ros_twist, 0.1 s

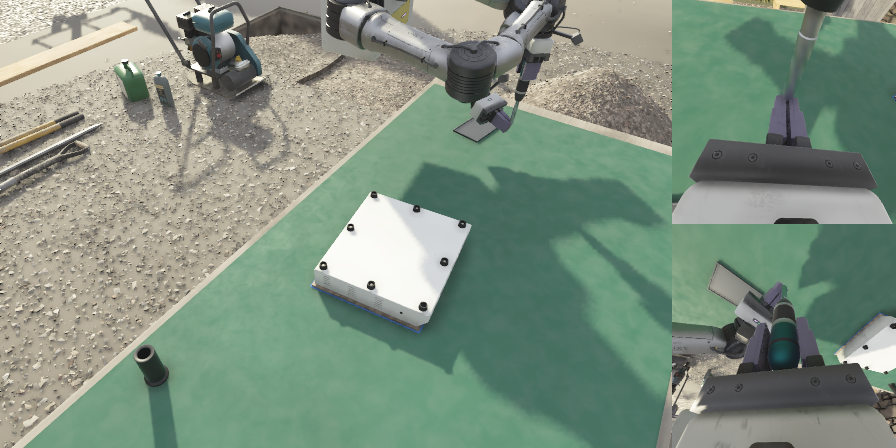R 490 -38 286, 1 0 -100, 52 -86 1, 31. L 477 -34 111, 87 -40 -30, -42 -91 1, 2. Base. Camera 582 -1326 878, -33 63 -70, 89 46 -1

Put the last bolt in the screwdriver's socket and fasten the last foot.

right_twist: {linear: {x: 0.000, y: 0.000, z: 0.000}, angular: {x: 0.00, y: 0.00, z: 0.00}}
right_gripper: {position: 0.000}
left_twist: {linear: {x: 0.000, y: 0.000, z: 0.000}, angular: {x: 0.00, y: 0.00, z: 0.00}}
left_gripper: {position: 0.014}
cmd_vel: {linear: {x: 0.000, y: 0.000}, angular: {z: 0.00}}
